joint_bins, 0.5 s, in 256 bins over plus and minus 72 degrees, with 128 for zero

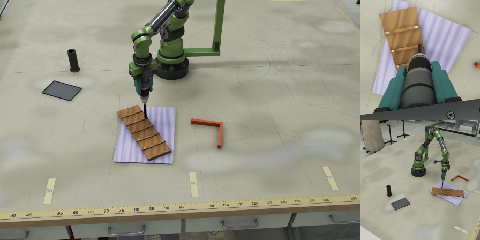R joints -36 28 -70 104 6 81 -92, 364 -127 173, 0 0 -100, -43 91 0, 37. Camera 1506 -97 1079, -73 7 -68, 8 100 2

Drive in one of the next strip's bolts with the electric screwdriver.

128 128 128 128 128 128 128 0
